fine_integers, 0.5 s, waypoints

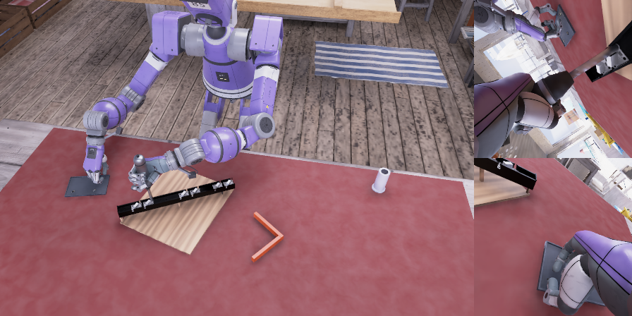R 548 -343 12, -7 0 -100, 100 3 -7, 4, tips 17 33 107, 18 61 108, 6 43 74, -10 40 66. L 706 -126 173, 93 -32 -17, 34 94 10, 0, tips 36 -65 102, 20 -36 70, 5 -35 69, -9 -31 64. Base. Camera 1408 366 1082, -70 -16 -70, -21 98 -1
54792,-34273,1215,-21516,-22127,716,415,1725,3302,10665,1824,6121,10766,615,4315,7405,-980,4016,6605,70616,-12613,17349,3715,17072,-1686,0,3621,-6526,10179,1976,-3577,6991,544,-3473,6877,-909,-3128,6418,0,0,0

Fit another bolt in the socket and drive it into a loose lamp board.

54883,-34239,233,-21518,-22134,719,428,1733,3282,10669,1819,6131,10762,618,4330,7397,-980,4012,6562,70617,-12619,16967,3724,16958,-1709,0,3407,-7084,9844,2080,-4298,5618,632,-4401,5908,-1030,-4261,5211,6,-6,-1
